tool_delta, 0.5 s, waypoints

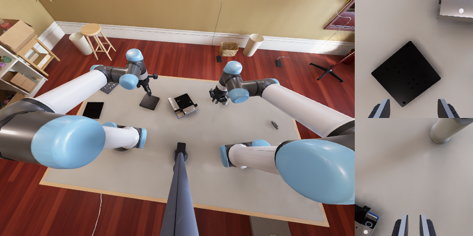R 264 689 454, 0 100 1, 82 1 -58, 14. L -212 676 522, 0 100 0, 52 0 -86, 57. Camera 842, 0 91 42, 100 0 0

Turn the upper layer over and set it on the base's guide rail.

R543555468499499462500 L507512519500500563500
